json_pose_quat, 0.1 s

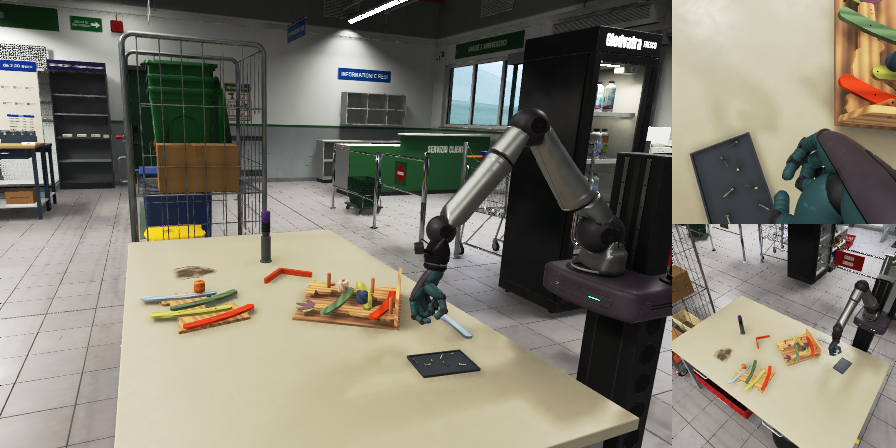R 529 -56 77, -14 61 -78, 47 -65 -59, 5, tips 18 33 107, 19 61 108, 6 44 74, -10 40 66, -21 39 60. Base. Camera 1190 863 573, -37 -90 -22, -93 38 3
{"arm": {"position": [0.529, -0.056, 0.077], "rotation": [0.331, -0.909, -0.252, -0.016], "gripper": 0.005, "thumb": [0.018, 0.033, 0.107], "index": [0.019, 0.061, 0.108], "middle": [0.006, 0.044, 0.074], "ring": [-0.010, 0.040, 0.066], "little": [-0.021, 0.039, 0.060]}, "base": [0.000, 0.000, 0.000]}

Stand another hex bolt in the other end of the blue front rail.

{"arm": {"position": [0.533, -0.046, 0.070], "rotation": [0.287, -0.895, -0.342, -0.021], "thumb": [0.018, 0.032, 0.107], "index": [0.019, 0.061, 0.107], "middle": [0.006, 0.044, 0.075]}}
